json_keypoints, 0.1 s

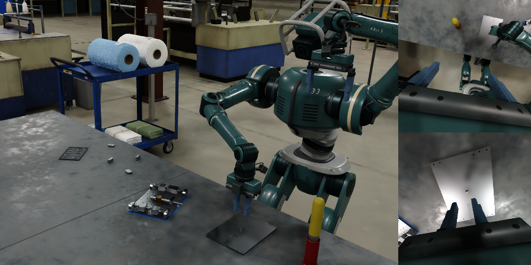R 483 43 85, 0 0 -100, -5 100 0, 31. L 350 225 508, 0 0 -100, 0 -100 0, 110. Base. Camera 1507 784 816, -69 -64 -34, -69 72 3
{"right": {"points": [483.3, 43.3, 204.6, 484.4, 17.5, 84.6, 481.9, 68.5, 84.5]}, "left": {"points": [350.4, 225.3, 627.6, 350.3, 160.4, 507.6, 350.2, 290.4, 507.7]}, "base": [0.0, 0.0, 0.000]}

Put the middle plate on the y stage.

{"right": {"points": [482.7, 49.2, 180.9, 484.0, 21.8, 61.0, 481.3, 75.9, 60.9]}, "left": {"points": [350.4, 225.3, 627.6, 350.2, 160.4, 507.5, 350.2, 290.4, 507.6]}, "base": [0.0, -0.1, 0.000]}
